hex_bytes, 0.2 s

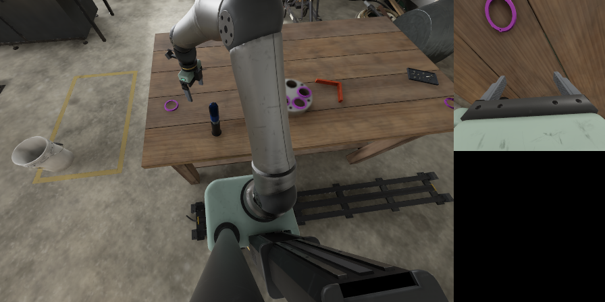R -146 531 543, 1 100 0, 37 0 93, 101. Base. Camera 632, 0 91 40, 100 0 0

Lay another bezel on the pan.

9307907F98058124C31BB800800800
